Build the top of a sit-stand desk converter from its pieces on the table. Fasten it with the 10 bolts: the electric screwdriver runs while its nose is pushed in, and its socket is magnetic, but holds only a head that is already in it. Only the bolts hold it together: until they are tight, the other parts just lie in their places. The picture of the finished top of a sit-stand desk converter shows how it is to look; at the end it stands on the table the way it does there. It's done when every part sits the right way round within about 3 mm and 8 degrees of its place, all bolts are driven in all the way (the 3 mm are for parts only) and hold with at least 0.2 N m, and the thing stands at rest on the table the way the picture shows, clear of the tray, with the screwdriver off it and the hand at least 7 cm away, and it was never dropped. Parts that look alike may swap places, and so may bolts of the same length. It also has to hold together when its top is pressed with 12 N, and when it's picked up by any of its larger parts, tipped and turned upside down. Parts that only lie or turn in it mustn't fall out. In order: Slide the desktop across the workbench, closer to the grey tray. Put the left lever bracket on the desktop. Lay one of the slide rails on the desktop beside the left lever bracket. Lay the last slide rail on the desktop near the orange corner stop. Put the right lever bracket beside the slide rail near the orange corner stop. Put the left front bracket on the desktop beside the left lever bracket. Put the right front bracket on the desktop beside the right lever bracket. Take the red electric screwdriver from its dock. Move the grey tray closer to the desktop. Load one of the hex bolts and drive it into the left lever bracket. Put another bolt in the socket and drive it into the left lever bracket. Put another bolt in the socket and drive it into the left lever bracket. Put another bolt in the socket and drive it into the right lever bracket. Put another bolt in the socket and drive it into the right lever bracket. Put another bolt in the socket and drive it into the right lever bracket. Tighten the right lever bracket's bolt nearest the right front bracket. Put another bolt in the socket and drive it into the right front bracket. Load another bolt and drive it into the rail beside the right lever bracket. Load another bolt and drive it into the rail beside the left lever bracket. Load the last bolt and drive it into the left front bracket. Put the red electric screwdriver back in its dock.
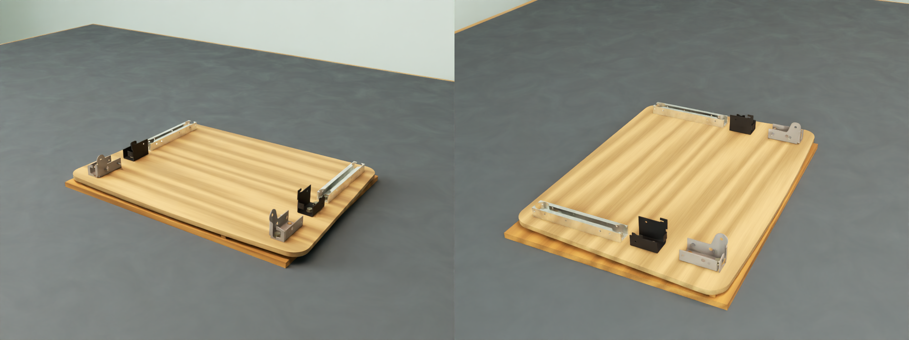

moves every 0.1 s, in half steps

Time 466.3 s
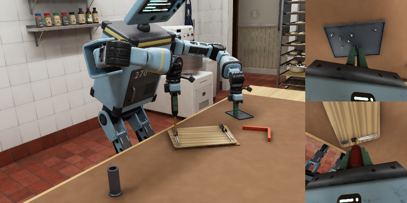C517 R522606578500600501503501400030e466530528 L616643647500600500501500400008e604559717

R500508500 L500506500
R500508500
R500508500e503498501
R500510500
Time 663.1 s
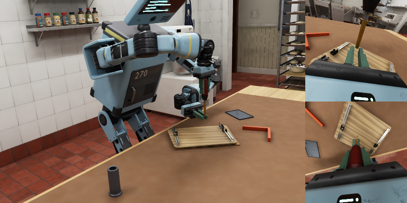C517 R559589583500600500426500433030e493525544 L559621584546516413411500454013e587597685

R500486500
R499480503
R499478503
R499480503
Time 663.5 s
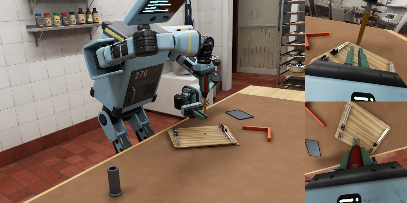C517 R559586584501600500426501433030e493523544 L559621584546516413411500454013e587597685

R501486502
R500492500
R500496500
hold
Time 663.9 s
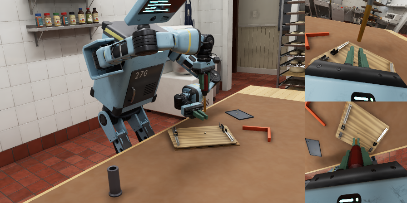C517 R559584584501600500426501433030e492522544 L559621584546516413411500454013e587597685

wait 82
R499496496e495492498 L500500500500500504500
R494494490 L497500499500504511500
R482490477500492500500 L496502495502508523503
R470490462500480500500 L495502491504512537500
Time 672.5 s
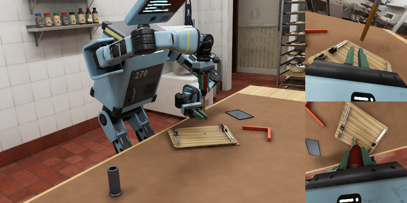C517 R558583582500600500426500432030e490521543 L559621583543519412411495455013e588596686

R458490447500464500500 L494500490506514549495
R446494437500448500500e434504457 L492500490507516557500
R438496434500438500500 L490502491511516562494
R438496434500432500500 L491502493516514563500
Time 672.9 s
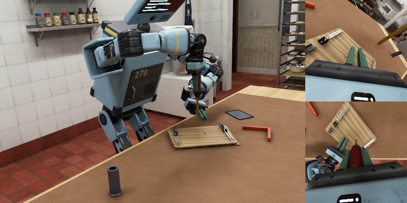C517 R546581568501600500457501410030e476523534 L557622581519538410417458465010e593589691

R442500439501434502500 L491504493521510565500
R453498450498444501500 L489500494523508564500
R466498466498458501500e458502486 L490500495526506561500
R480498482500474500500 L490500497530502557503e532432471
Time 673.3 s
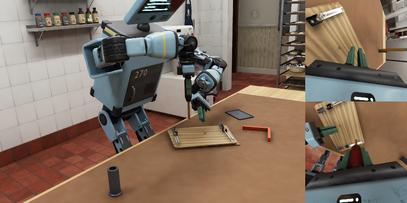C517 R536582557501600501498501400030e463526528 L555622580490555417442429459010e599577690

R492498490500488500500e488498496 L492502497535494551500
L494512500542486542496
L500498494546476531500
L498518501552468523500
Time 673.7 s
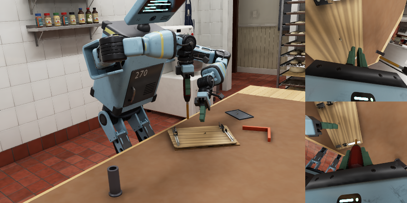C517 R535581556501600500504500400030e462525527 L555623579478569432469428438008e602565680

L502514499551462517500
L503514501552458512500
L503512501550456507500
L503512503548454503500
